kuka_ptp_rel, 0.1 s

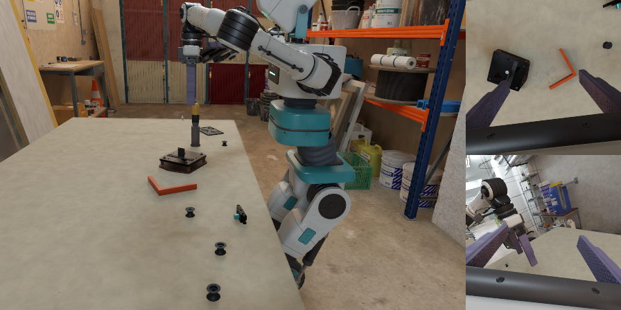R joints 12 110 -12 136 48 22 -98, 421 -140 430, 53 85 -1, 75 -48 -46, 128. L joints 114 28 -91 96 -68 98 -110, 430 96 297, 0 0 -100, 0 100 0, 128. Torso joints 328. Base. Camera 381 1245 491, -8 -94 -32, -100 7 4

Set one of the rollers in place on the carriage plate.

R: PTP_REL {A1 4.81, A2 -1.53, A3 -3.75, A4 -0.30, A5 3.42, A6 -5.47, A7 4.93}
L: PTP_REL {A1 -0.10, A2 0.05, A3 -0.07, A4 0.10, A5 -0.09, A6 -0.12, A7 0.01}
SET_torso({t1 1.0})
